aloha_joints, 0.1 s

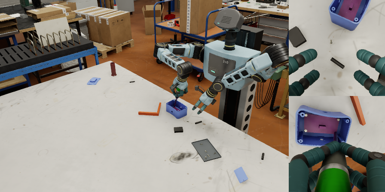R joints 102 23 -94 103 -76 111 -20, 386 -102 144, -12 -36 -92, 19 -92 34, 0, tips 22 -2 125, 19 9 127, -19 7 127, -19 -13 130. L joints 145 34 -147 134 -61 20 -95, 378 57 103, 17 -47 -87, -94 -34 0, 54, tips 19 35 117, 19 -35 118, -19 -35 117, -19 35 117. Torso joints 570. Base. Camera 1330 863 929, -50 -70 -51, -79 61 -6
[2.537, 0.590, -2.561, 2.341, -1.063, 0.357, -1.659, 0.48, 0.019, 0.035, 0.117, 0.019, -0.035, 0.118, -0.019, -0.035, 0.117, -0.019, 0.035, 0.117, 1.782, 0.399, -1.638, 1.800, -1.325, 1.932, -0.342, 0.00, 0.022, -0.002, 0.125, 0.019, 0.009, 0.127, -0.019, 0.007, 0.127, -0.019, -0.013, 0.130, 0.570, 0.000, 0.000, 0.000]

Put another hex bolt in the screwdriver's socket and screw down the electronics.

[2.537, 0.591, -2.560, 2.342, -1.062, 0.358, -1.660, 0.48, 0.019, 0.035, 0.117, 0.019, -0.035, 0.117, -0.019, -0.035, 0.117, -0.019, 0.035, 0.117, 1.823, 0.247, -1.724, 1.671, -1.282, 1.968, -0.340, 0.00, 0.018, 0.010, 0.118, 0.019, -0.020, 0.107, -0.019, -0.020, 0.108, -0.019, 0.022, 0.106, 0.569, 0.000, 0.000, 0.000]
